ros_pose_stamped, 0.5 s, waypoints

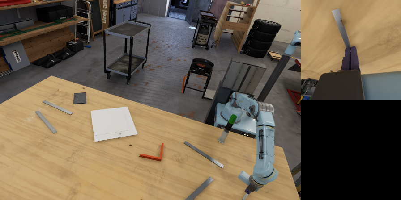R 715 74 775, 0 0 -100, -48 -88 0, 1. Base. Camera 1406 -380 1691, -79 -19 -58, -32 94 12
pose: {position: {x: 0.7151, y: 0.0735, z: 0.7752}, orientation: {x: 0.969, y: -0.247, z: -0.001, w: 0.000}}
gripper: {position: 0.0007}
base: {forward: 0.0000, left: 0.0000, turn_left: 0.000}

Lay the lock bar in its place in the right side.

pose: {position: {x: 0.7145, y: 0.0660, z: 0.8044}, orientation: {x: 0.968, y: -0.252, z: -0.001, w: 0.000}}
gripper: {position: 0.0001}
base: {forward: 0.0000, left: -0.0001, turn_left: 0.000}
